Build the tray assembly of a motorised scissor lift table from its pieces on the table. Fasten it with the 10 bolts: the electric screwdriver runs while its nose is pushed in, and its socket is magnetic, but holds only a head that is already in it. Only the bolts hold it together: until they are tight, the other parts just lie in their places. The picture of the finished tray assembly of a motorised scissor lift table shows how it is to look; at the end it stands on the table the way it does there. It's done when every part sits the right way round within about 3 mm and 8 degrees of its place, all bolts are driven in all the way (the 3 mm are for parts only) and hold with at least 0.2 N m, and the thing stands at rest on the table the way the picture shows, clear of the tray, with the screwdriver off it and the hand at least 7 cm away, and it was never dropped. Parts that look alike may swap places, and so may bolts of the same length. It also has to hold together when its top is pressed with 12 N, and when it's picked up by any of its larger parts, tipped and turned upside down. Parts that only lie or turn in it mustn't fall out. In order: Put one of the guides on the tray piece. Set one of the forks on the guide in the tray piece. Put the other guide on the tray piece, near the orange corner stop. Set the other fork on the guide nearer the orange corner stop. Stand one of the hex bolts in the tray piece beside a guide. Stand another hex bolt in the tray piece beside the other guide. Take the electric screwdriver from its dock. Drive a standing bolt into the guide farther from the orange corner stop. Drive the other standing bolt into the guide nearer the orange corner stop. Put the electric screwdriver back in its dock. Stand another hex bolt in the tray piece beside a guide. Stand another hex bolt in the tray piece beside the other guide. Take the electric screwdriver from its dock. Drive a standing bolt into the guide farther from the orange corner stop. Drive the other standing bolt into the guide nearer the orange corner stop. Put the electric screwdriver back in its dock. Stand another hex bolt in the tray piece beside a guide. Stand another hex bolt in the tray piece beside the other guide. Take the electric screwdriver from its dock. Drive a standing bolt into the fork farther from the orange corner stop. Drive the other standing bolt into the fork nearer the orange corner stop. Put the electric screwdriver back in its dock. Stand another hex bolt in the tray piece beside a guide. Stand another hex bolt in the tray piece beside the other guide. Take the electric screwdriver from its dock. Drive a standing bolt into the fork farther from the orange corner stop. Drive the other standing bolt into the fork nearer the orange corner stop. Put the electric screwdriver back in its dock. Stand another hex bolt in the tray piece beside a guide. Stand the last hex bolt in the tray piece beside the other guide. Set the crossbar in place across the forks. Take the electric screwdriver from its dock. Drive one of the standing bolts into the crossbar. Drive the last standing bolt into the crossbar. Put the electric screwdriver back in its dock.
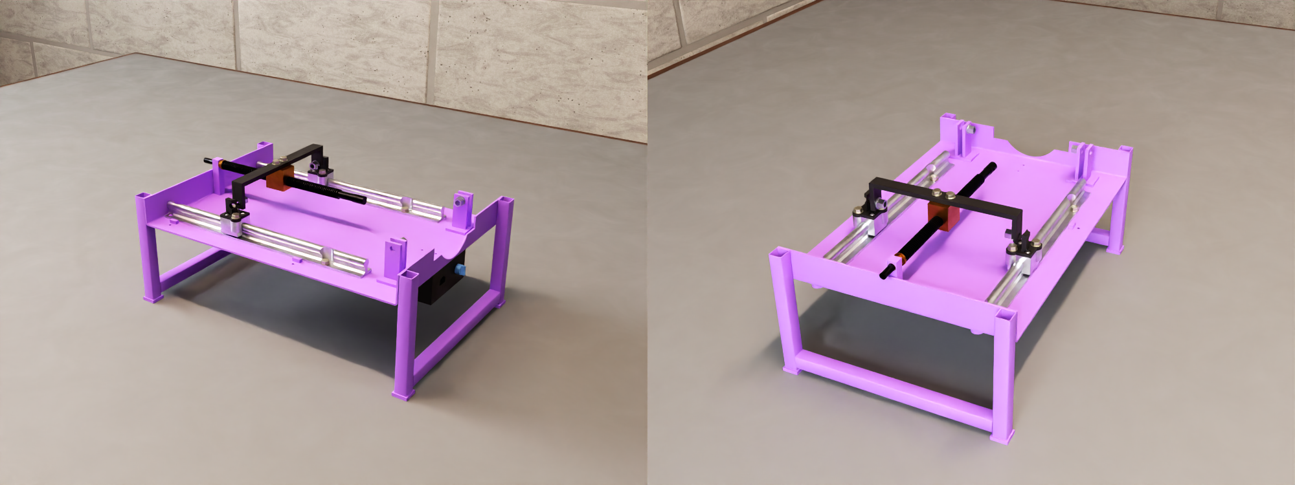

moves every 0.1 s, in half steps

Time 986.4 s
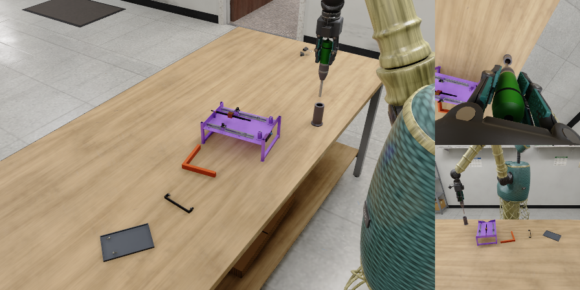C538 R598666590502600500588499453035e577529502

R508546500
R503552497
R500550497
R500548497
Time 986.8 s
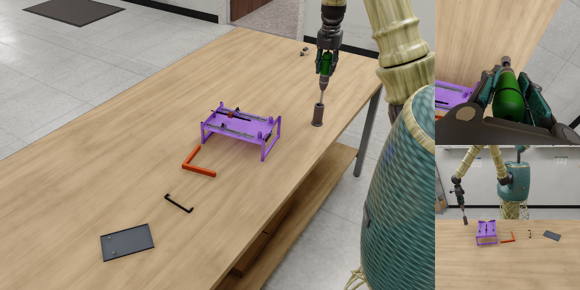C538 R599678590502600500588498453035e578532510

R500546500
R499544499
R499538499
R500532497
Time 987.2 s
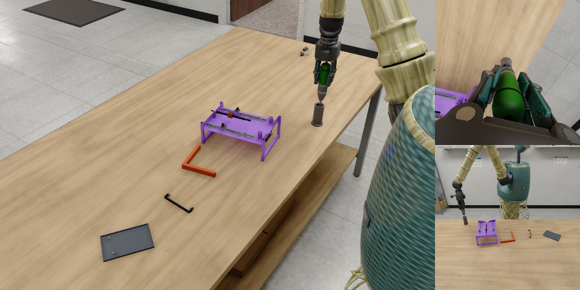C538 R599688591502600500588498453035e579537517

R500524497
R500518497
R500510497
R500504497
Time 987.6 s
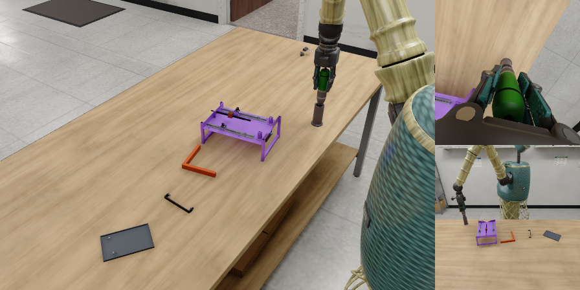C538 R599693590502600500588499453035e580539521

R500500497
hold
hold
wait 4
R499496499
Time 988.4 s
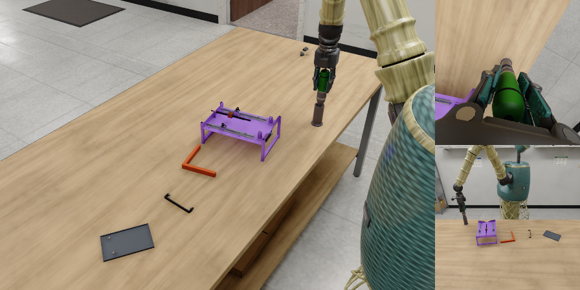C538 R599694590502600500588499453035e580539522

R497498497
R497500497
R499504499
R499506499
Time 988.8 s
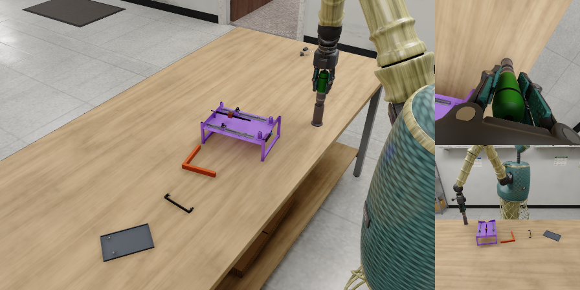C538 R598695590502600500588499453035e580540522

R499504499
R499502499
R500496497
hold
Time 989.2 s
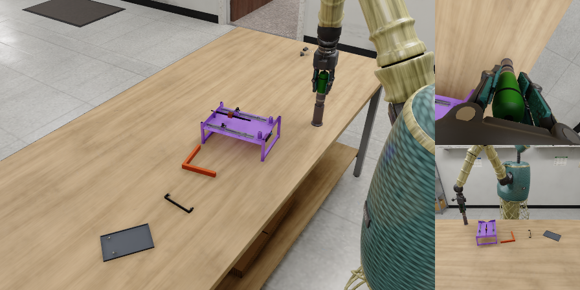C538 R598696590502600501588499453035e580540523

hold
hold
hold
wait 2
R499498499499500501529
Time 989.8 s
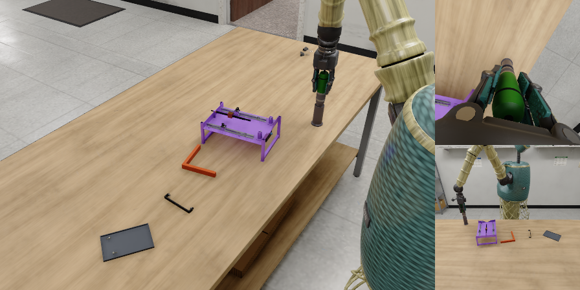C538 R598696590502600500588499453035e580540523

hold
hold
hold
hold
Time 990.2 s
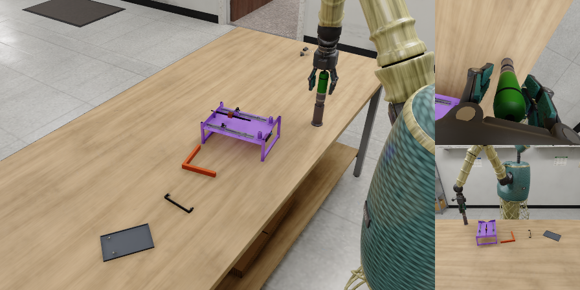C538 R598696590501600500588499453064e580540523

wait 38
R500496500
R500490500
R501480499
R501472499
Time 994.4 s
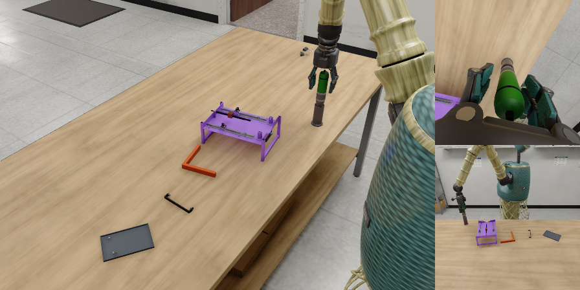C538 R598694590501600500588499453064e580539521

R500464500
R499458499
R499450496
R501444496
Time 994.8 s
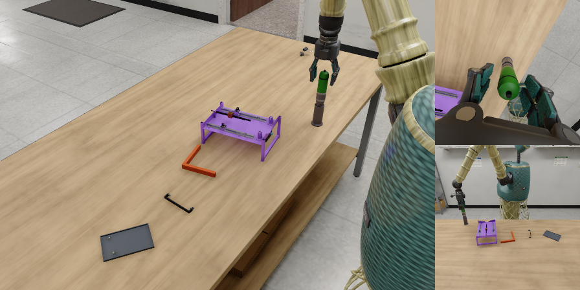C538 R598686590501600500588499453064e579535515

R501442496
R500442497
R494442497500498500500
R486444497500496500503
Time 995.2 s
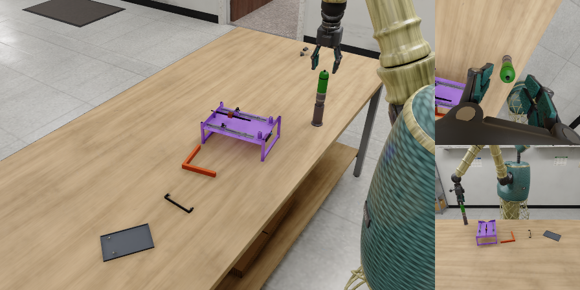C538 R598673590501600500588499453064e579530505

R476454490500492500503
R466464485499490501494
R451478481499486501500
R438490476497482503492
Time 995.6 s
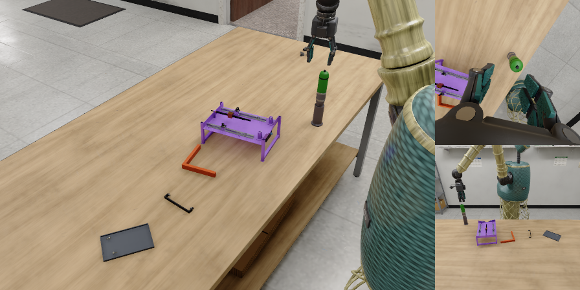C538 R590663587500600500592500461061e577527497

R424500470497480503500
R417504466497476503500
R412510460499474504500
R410514459499474504495
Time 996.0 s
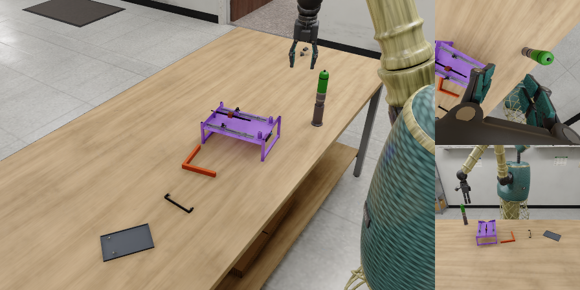C538 R572665580499600498597501478059e574526492

R412514463499474504500
R410516464497472506500e487502493
R410514459497472506500
R412512452498474507496
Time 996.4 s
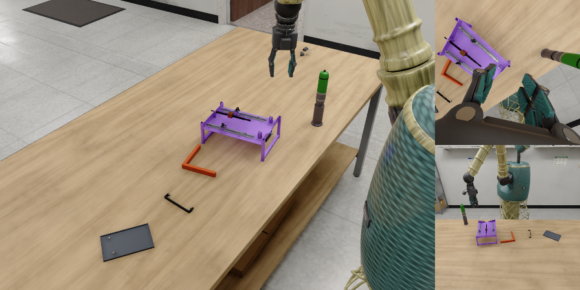C538 R552668571497600496600503498054e570527489

R420514446498474507500
R428516442500474506497
R428518439500474506500
R426520435498472507500
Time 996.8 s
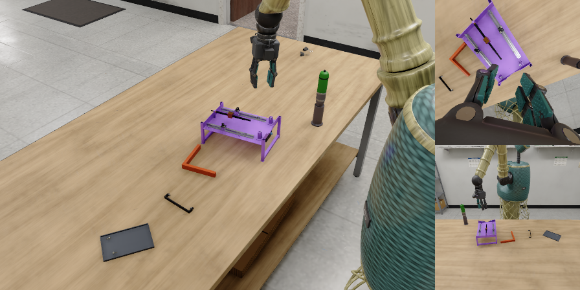C538 R534672559494600495598507518047e568526486

R429518429498472507500
R432516427498474507495
R435516427500474506500
R436516425500474506500
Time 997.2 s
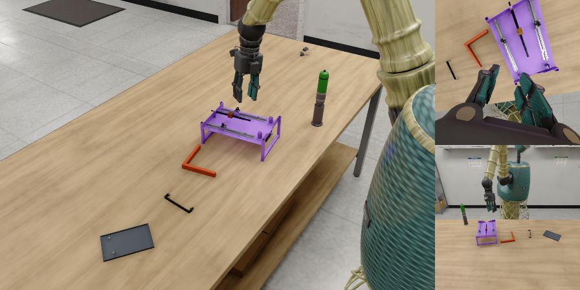C538 R519676543492599493592510539042e566526483

R438518424498474507500
R436518425500474508496e486504491
R436516425501474507500
R435516424500472506497
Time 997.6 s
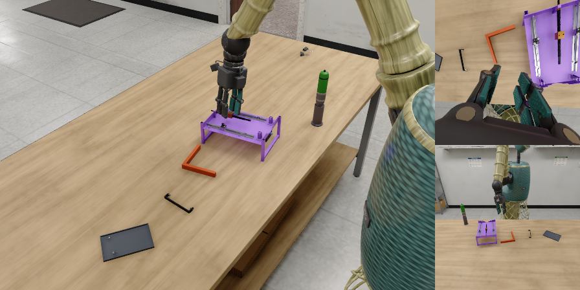C538 R504680527489599492581514556038e561527480

R435522424498472507500
R438528427500474508500
R442526425501474507500
R442522420501474507495
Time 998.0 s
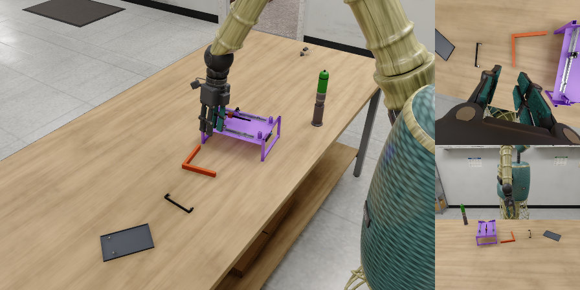C538 R490686511487599490567516572035e555531479

R442520417501474507500
R444522418500474508500
R442526422500474508500
R442528425501474507496
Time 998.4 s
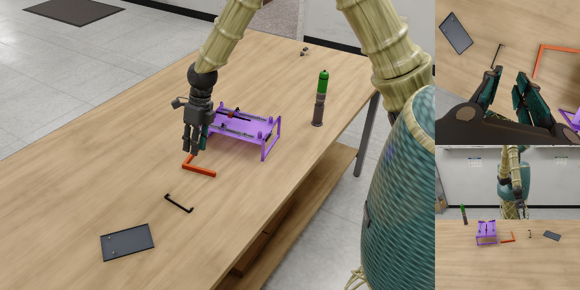C538 R477691492484598488550518585030e548534476

R442528425501474507500
R442528422501474507497
R439530422503474509500
R435532424501474510500
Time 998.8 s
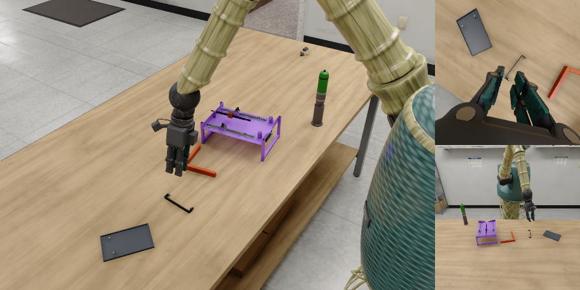C538 R464698476482598487531518593023e538541472

R432532424501474510500
R431532428503474509495
R432532432503474509500
R433532434503474509500e454544475
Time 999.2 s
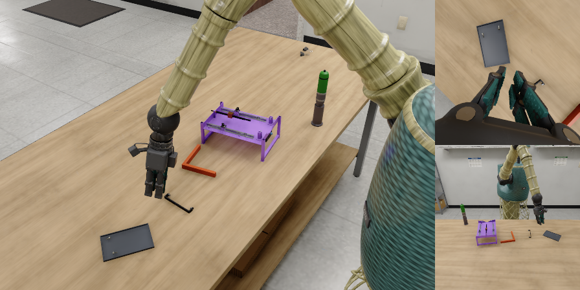C538 R449705459480597485511517598018e528550467

R431530436503474509500
R429530438504474510496
R429532438504474510500
R430534439503476509500
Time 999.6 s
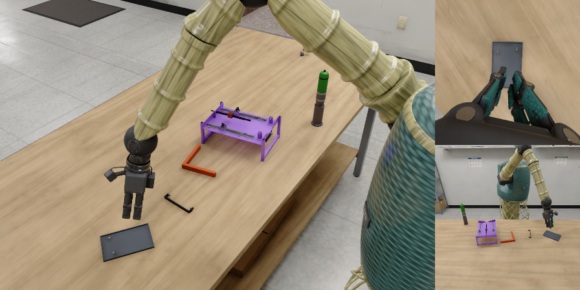C538 R435711447478596484492515599014e517560460

R433534445503478509500
R440536452503478509497
R451536458503482509500
R464534465503486506500
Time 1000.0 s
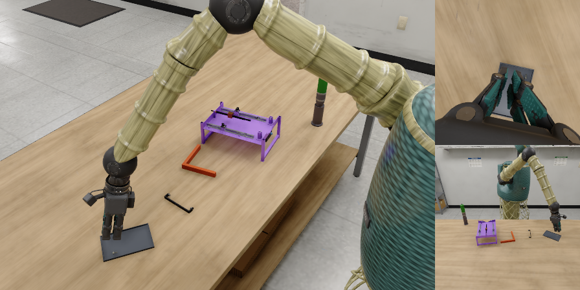C538 R420720434475595482473511596011e509572455

R472532474503490506500
R481530483501492504500
R487526490500496503500
R494522497500498503503
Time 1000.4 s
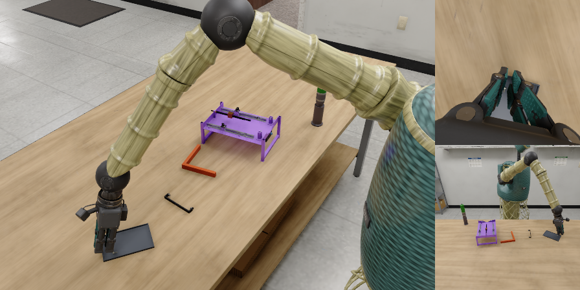C538 R415727429475595482467509594011e505579453

R497514500501500501503
R499508501500500500496
hold
hold
